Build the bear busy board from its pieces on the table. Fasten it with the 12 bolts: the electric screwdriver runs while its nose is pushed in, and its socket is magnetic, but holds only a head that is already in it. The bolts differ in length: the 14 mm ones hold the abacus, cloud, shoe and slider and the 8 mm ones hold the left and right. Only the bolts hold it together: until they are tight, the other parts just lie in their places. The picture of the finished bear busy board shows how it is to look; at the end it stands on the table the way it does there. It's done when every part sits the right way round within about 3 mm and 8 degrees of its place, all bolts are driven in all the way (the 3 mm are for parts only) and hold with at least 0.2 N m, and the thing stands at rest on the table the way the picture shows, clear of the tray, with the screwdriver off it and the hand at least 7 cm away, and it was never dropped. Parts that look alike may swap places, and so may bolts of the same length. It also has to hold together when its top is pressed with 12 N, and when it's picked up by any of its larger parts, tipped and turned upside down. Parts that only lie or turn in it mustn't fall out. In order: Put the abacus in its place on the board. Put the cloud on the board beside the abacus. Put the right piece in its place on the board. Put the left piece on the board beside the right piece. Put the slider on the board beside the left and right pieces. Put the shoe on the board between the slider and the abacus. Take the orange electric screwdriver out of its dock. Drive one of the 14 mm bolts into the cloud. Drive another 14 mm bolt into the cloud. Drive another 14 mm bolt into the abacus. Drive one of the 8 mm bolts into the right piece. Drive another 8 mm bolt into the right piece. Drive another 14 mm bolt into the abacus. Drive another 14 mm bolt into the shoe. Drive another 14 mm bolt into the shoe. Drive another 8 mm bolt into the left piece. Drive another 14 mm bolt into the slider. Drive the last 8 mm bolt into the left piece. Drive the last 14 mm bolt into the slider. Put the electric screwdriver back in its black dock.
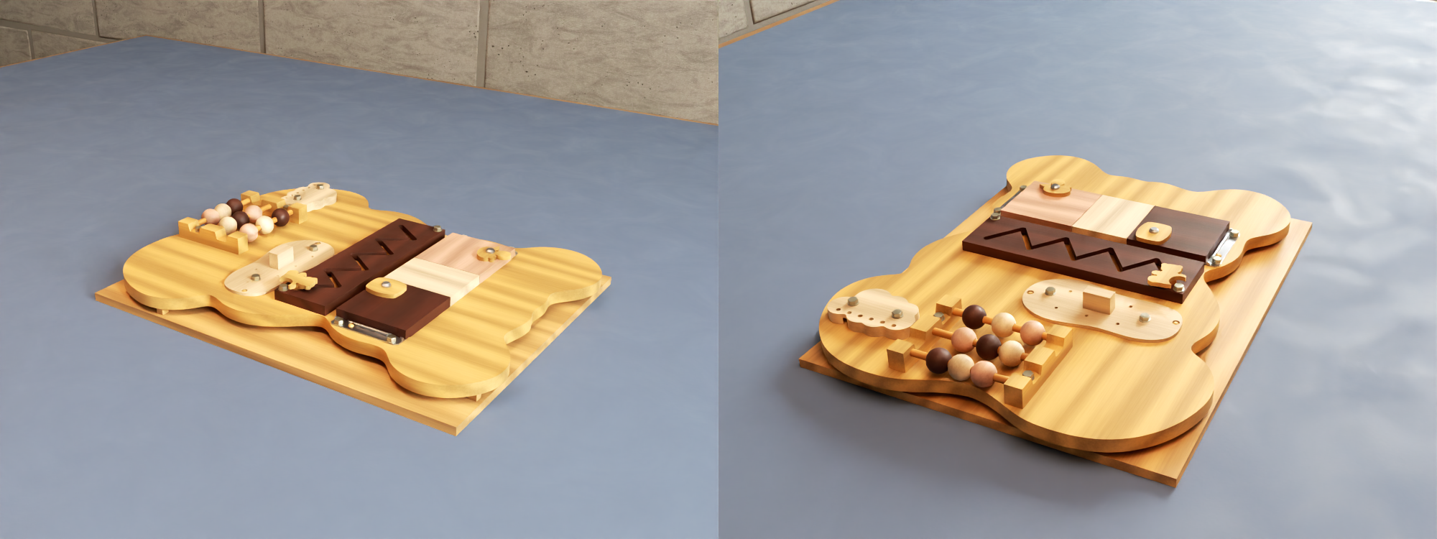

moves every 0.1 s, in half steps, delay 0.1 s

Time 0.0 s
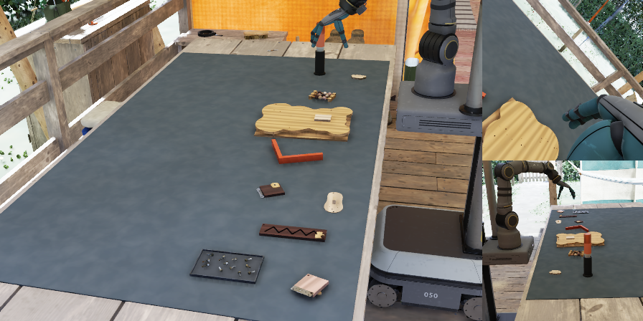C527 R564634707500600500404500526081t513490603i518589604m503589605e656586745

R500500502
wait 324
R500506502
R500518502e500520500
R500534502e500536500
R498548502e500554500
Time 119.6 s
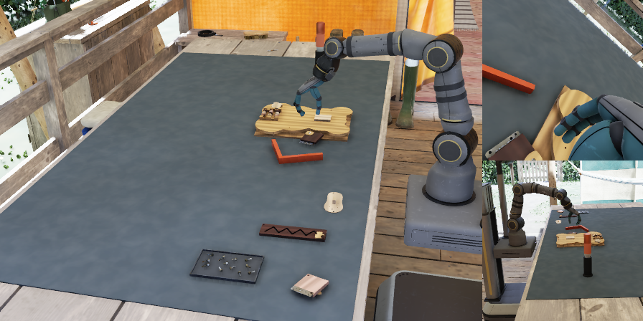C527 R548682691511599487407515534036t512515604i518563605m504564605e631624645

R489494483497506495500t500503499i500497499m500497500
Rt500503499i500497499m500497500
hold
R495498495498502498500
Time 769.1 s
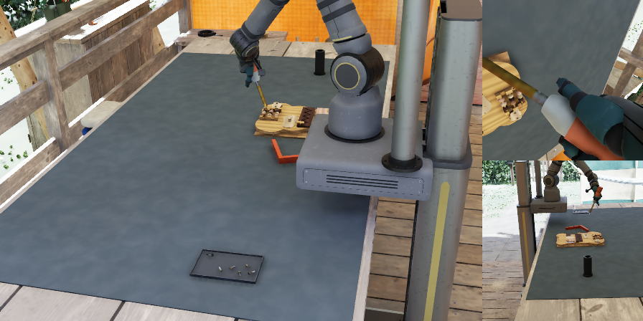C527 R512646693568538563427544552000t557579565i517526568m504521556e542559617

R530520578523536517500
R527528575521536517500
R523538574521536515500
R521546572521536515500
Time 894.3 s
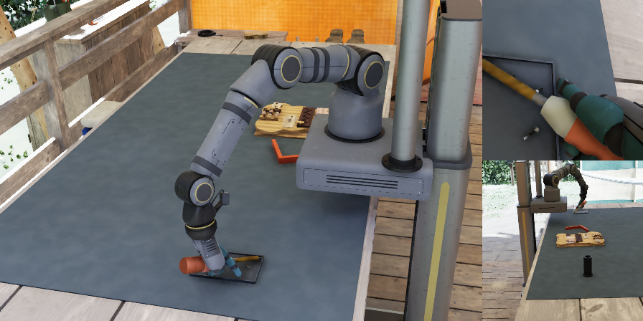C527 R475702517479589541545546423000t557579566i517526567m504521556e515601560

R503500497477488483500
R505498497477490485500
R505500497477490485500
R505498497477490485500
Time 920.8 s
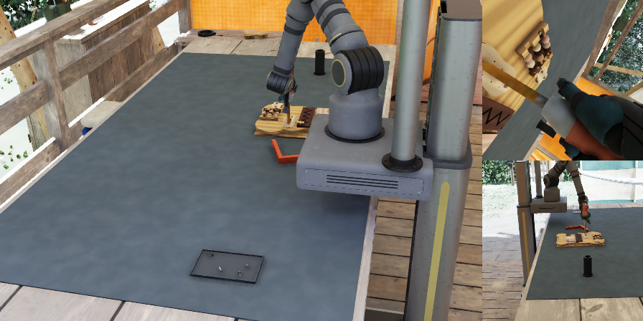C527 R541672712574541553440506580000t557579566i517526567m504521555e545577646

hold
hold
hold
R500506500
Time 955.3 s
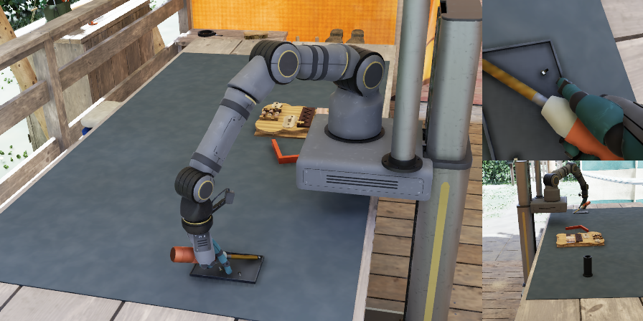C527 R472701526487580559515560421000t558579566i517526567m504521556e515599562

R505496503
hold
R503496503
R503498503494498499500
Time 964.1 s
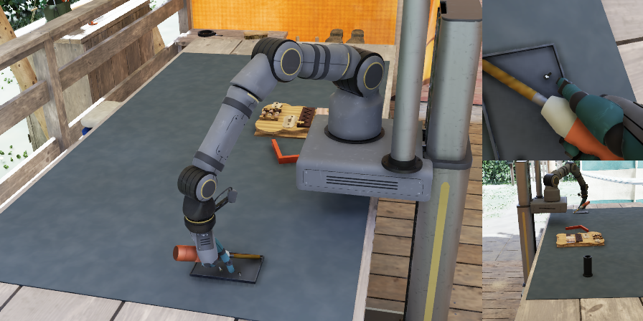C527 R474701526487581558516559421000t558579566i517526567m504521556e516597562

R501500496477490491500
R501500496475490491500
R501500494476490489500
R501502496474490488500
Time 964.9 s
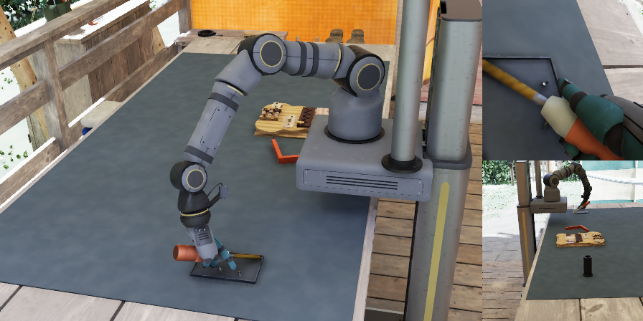C527 R474702524492594532532533411000t558579566i517526567m504521556e508599575

R501498494475490491500
R501498496473490490500
R501498496474490488500
R503498497476490489500
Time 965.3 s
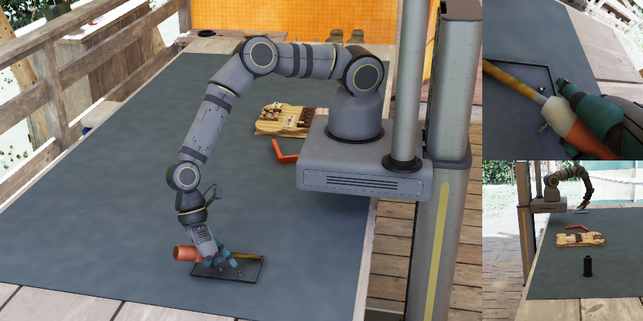C527 R475703522497598517539517410000t558579566i517526567m504521556e504603581

R503498495476490489500
R503498497479492491500
hold
R500496500
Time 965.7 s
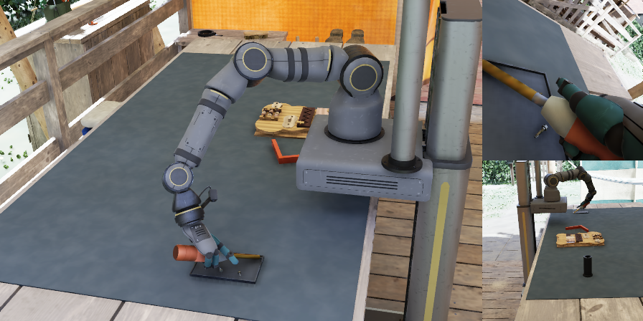C527 R475703520503600503545501411000t558579566i517526567m504521556e502609587

hold
hold
hold
hold
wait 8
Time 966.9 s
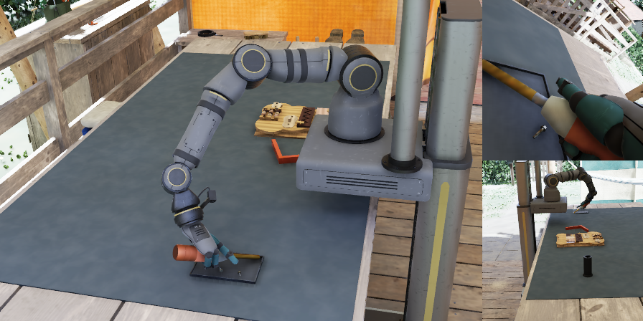C527 R475703520504600501546499411000t558579566i517526567m504521556e501610588

hold
hold
hold
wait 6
R501498504505502503500
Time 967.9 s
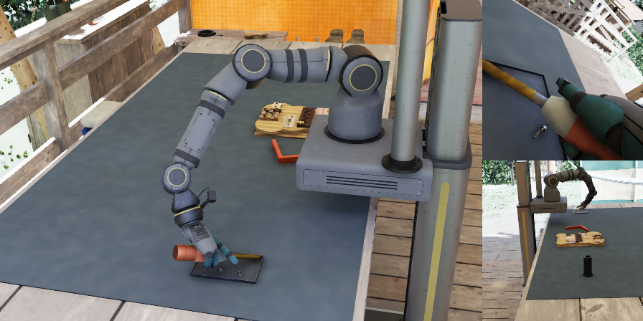C527 R475703520504600501546499411000t558579566i517526567m504521556e501610588

R501498504511504504500
R499496506519506508500
R496494507522510511500
R496494507524510511500
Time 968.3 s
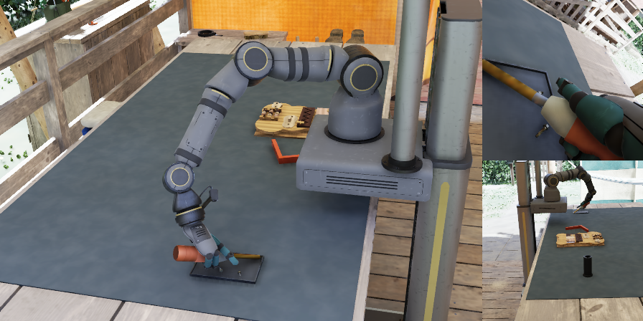C527 R475703521501600509543507410000t558579566i517526567m504521556e502608586

R498494508524510511500
R498494508524510511500
R500494508524510511500
R500494508524512511500
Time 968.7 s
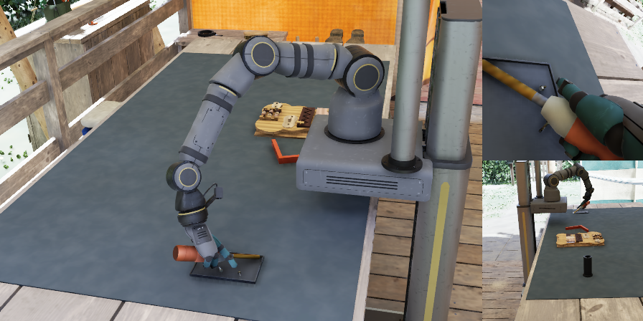C527 R474703523495597524536524410000t558579566i517526567m504521556e505602579

R498494508524510511500
R498492508524510511500
R499492506524510511500
R499492506524512511500
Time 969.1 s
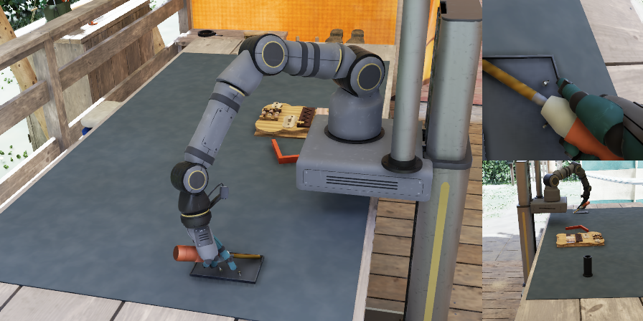C527 R474702525491592539528540413000t558579566i517526567m504521556e509598572

R499492506522512511500
R499492506522510511500
R501492506522510511500
R501492506519506508500
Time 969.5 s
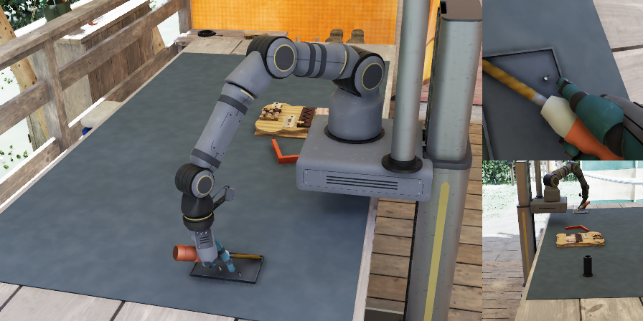C527 R474701526488584553519554418000t558579566i517526567m504521556e513597565

hold
R500496502
hold
hold
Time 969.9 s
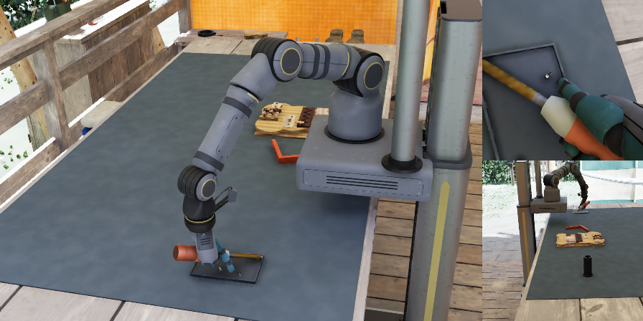C527 R474700527487580559516560422000t558579566i517526567m504521556e516597562

hold
hold
hold
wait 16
R500496502
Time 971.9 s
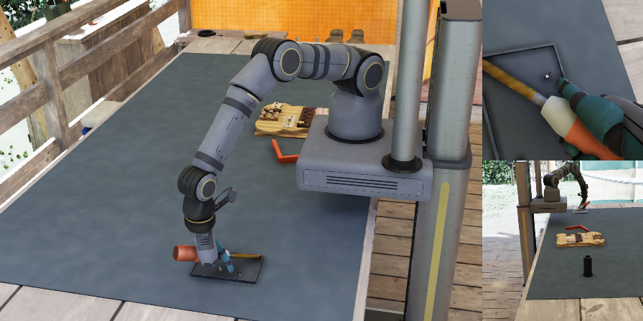C527 R474701527487580559516560422000t558579566i517526567m504521556e516597561

R498496502
R494494499
R493492496
R493486496
R495474497
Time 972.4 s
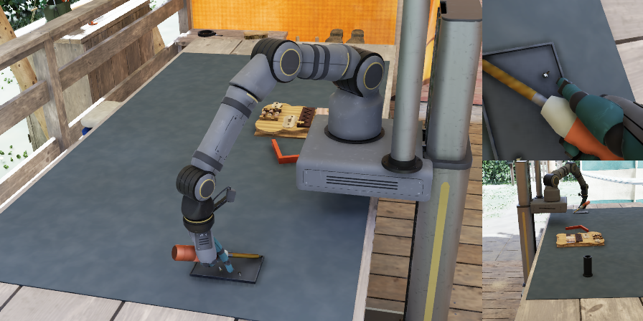C527 R473700526487580559516560422000t558579566i517526567m504521556e516598561

R501450494
R509432494
R509442494
R507468497498502500500
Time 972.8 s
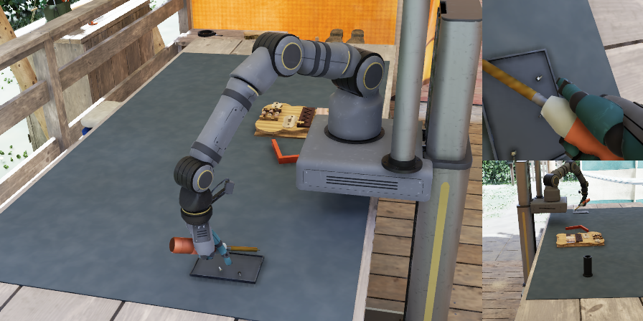C527 R473693525487580558516560422000t558579566i517526567m504521556e517594562

hold
hold
hold
hold
hold
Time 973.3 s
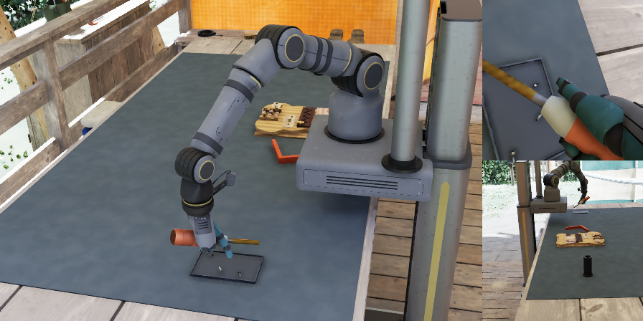C527 R474689525487580558515560421000t558579566i517526567m504521556e518591563

hold
hold
hold
hold
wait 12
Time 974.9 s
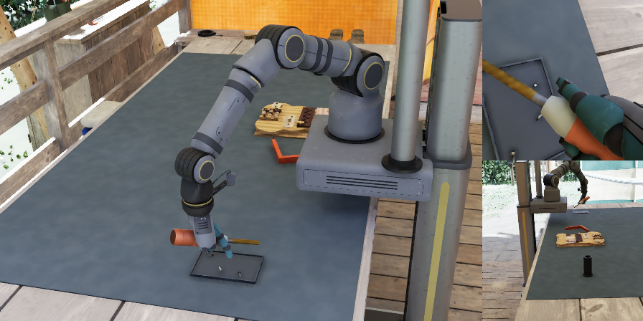C527 R474689525487580558515560421000t558579566i517526567m504521556e518591563

hold
hold
hold
hold
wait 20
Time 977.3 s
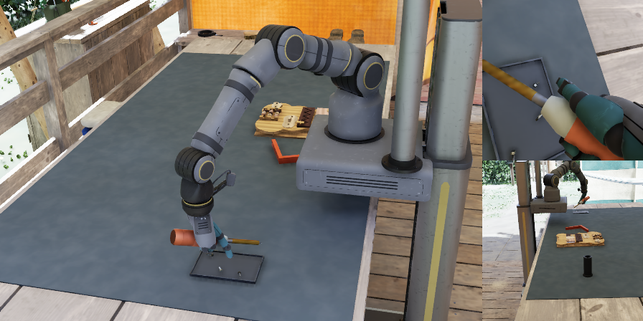C527 R474689525487580558515560421000t558579566i517526567m504521556e518591563

hold
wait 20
B495495500
B486486500
B475475500
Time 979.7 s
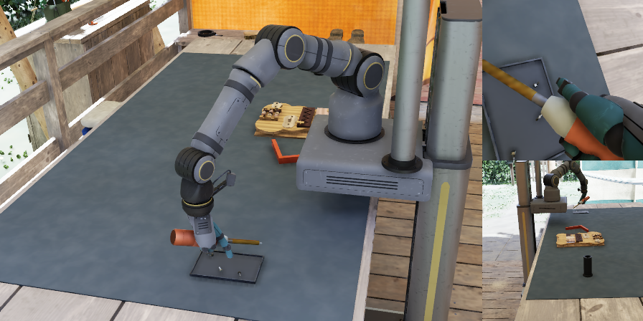C527 R474690525488580558515560421000t558579566i517526567m504521556e519591563

B466466500
B462462500
B463462500
B467466500
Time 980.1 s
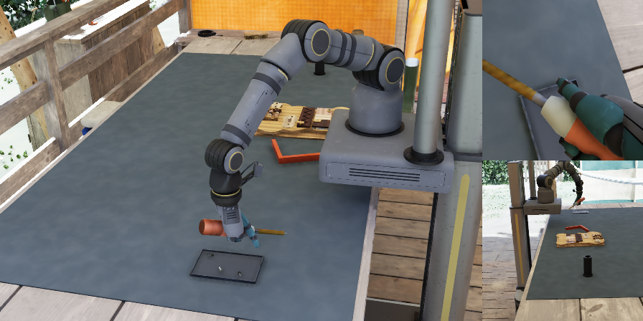C527 R491689535487580558515560421000t558579566i517526567m504521556e535591573

B475475500
B485486500
hold
hold
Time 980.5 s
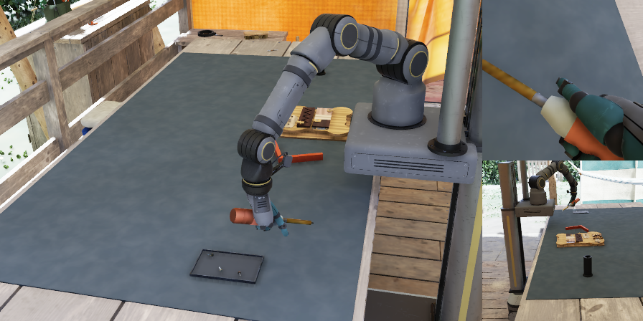C527 R505689543487580558515560421000t558579566i517526567m504521556e548591581

hold
hold
hold
hold
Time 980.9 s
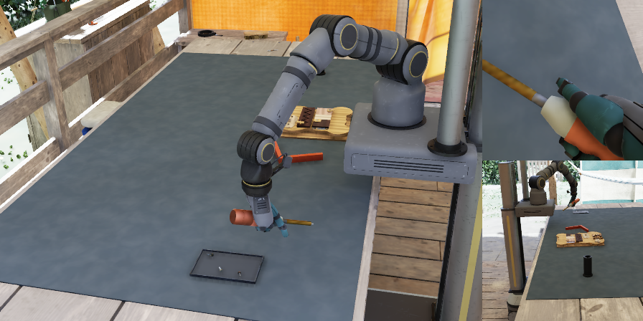C527 R504689542487580558515560421000t558579566i517526567m504521556e549591581

hold
hold
hold
hold
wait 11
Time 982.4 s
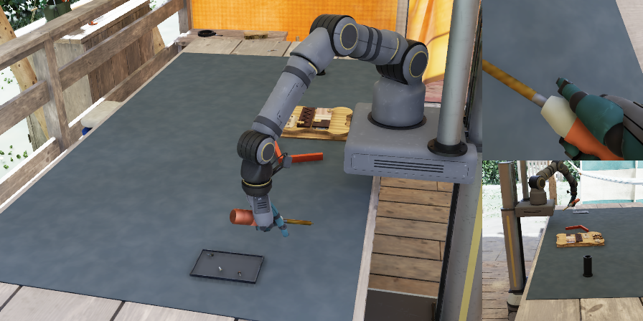C527 R504689542487580558515560421000t558579566i517526567m504521556e549591581

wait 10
R500496508498502500500
R497494542496516499500
R493492580496530501500
R493490607494542501500
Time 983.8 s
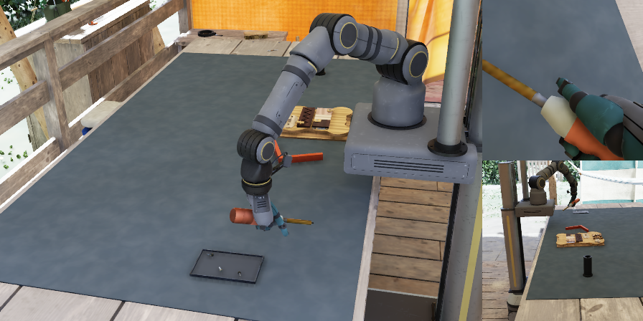C527 R504689544489581558513559420000t558579566i517526567m504521556e548590582

R496488616492544500500
R500488616492546498500
R502486617492546498500
R506488616493544496500
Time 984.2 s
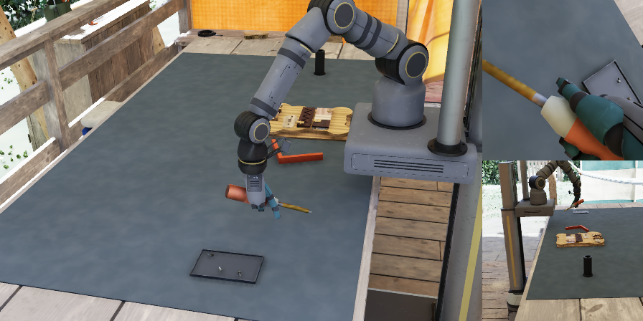C527 R504688564504583555491556417000t558579566i517526567m504521556e548581593

R508488614493544496500
R513488613493544496500
R516490614491544496500
R521492613491544496500
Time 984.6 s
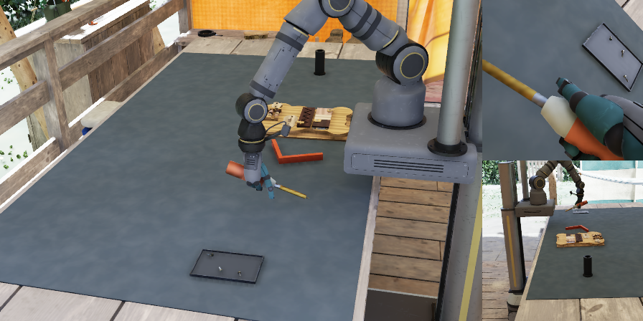C527 R506686585520585548469552421000t558579566i517526567m504521556e550574604

R523492613491544496500
R526494610493544496500
R528498608491544496500
R531502605491544494500
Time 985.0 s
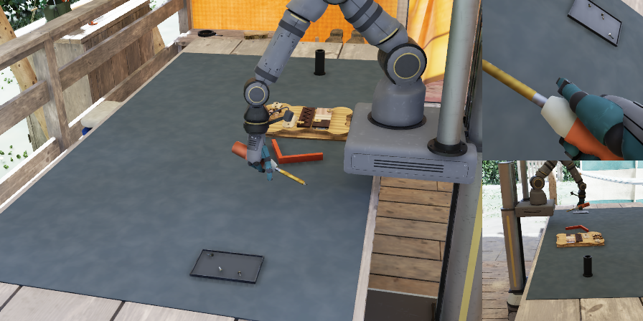C527 R510685605534587535448549429000t558579566i517526567m504521556e552570616

R534504601491544494500
R538506598491544494500
R541506595491544494500e515498546
R542506591493544492500
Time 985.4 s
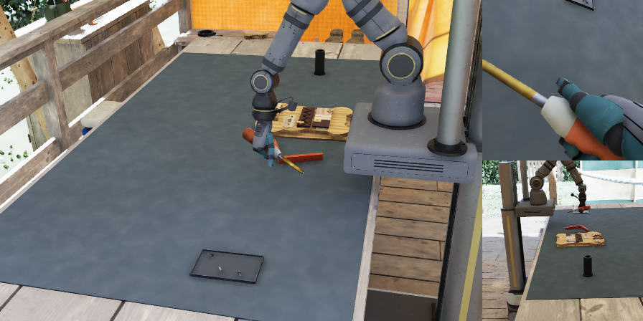C527 R517686622545587519432547444000t558579566i517526567m504521556e555568628

R545506587493544492500
R545506585493544492500
R548506582491544492500
R549508578493544492500
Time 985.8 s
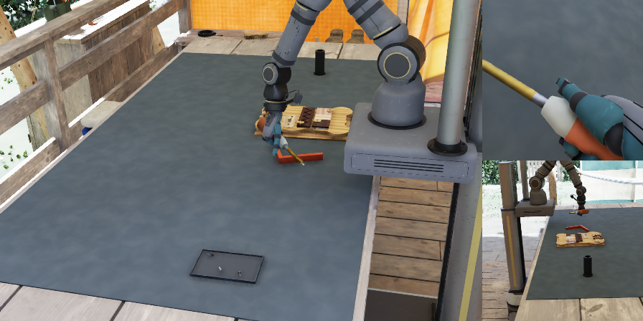C527 R525688638551586502421548462000t558579566i517526567m504521556e558568636

R550508572493542492500
R551506568493542492500
R549504566493544492500
R550502562495544493500
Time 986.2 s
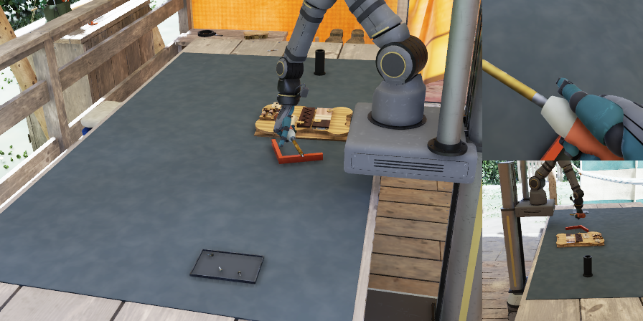C527 R534689651554583483416551482000t558579566i517526567m504521556e561570643

R551502560495544493500
R552502554495544493500
R551502550493544492500
R549502547495544493500
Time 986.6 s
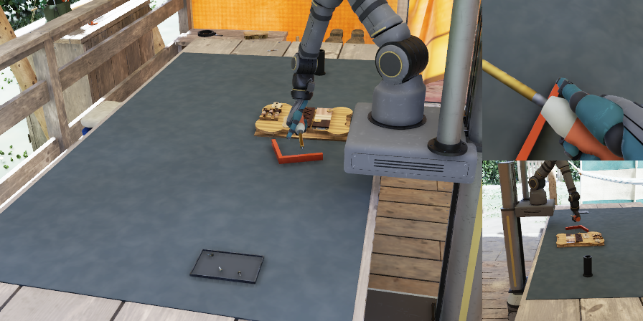C527 R544690661550579465416555504000t558579566i517526567m504521556e565571649

R550502543495544493500
R549502539495544493500
R548500535495544493500
R545498530495544493500
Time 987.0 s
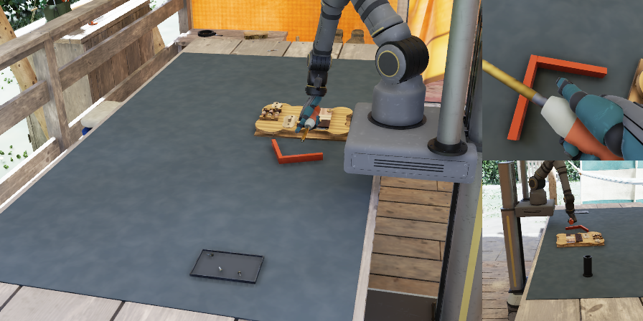C527 R553691668542575449423559525000t558579566i517526567m504521556e568572654

R546496526495544493500
R544498522495544493500
R541498519497544495500
R539498517497544495500
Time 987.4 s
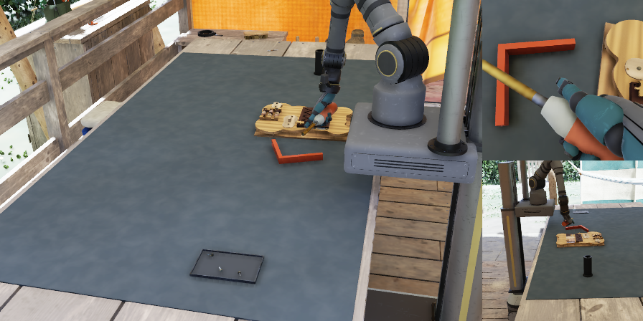C527 R561690673529572437436564543000t558579566i517526567m504521556e572572657

R535498516495544495500
R534498511495544495500
R531498509495544497500
R527498506495544497500
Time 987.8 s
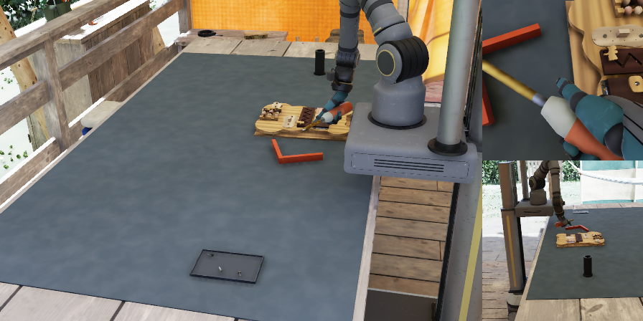C527 R567690675512569429452567557000t558579566i517526567m504521556e575572659

R525498505492544498500
R522498503492544498500
R518498500492544498500
R516498499492544498500
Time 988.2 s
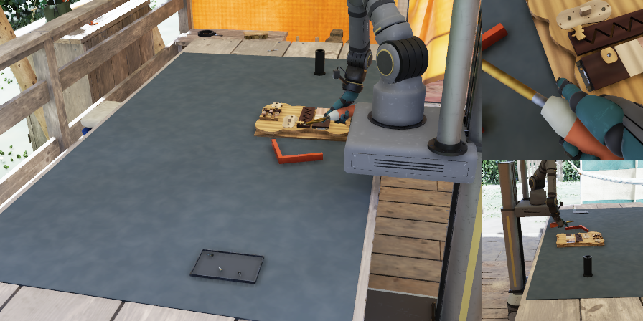C527 R571690676492565425470570564000t558579566i517526567m504521556e578572660

R513498499490544498500
R511496498490544500500
R507496497488544499500
R504496499487542501500
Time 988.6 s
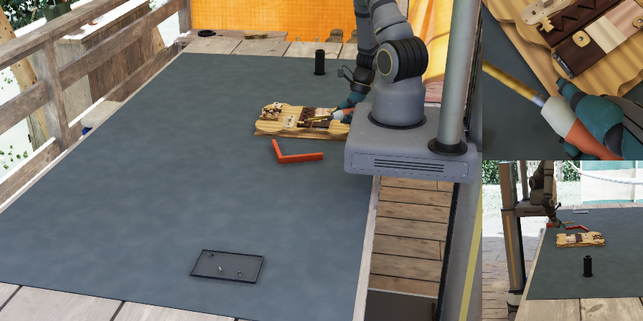C527 R573690675471561426489575565000t558579566i517526567m504521556e581572661

R500496498487542501500
R498496498485542501500
R495494497484542501500
R492494498483540503500
